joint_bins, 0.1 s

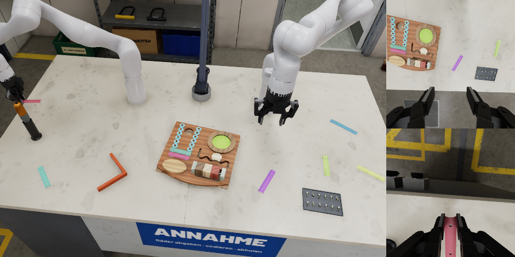R joints -62 52 30 77 -27 61 11, 186 -875 63, -1 5 -100, -100 -8 0, 21. L joints -37 33 -79 80 32 93 139, 471 270 353, 0 0 -100, -3 100 0, 61. Camera 1191 87 1103, -65 -7 -75, -11 99 0

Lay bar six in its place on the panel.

131 123 128 127 131 133 128 52 123 126 130 133 126 123 120 95
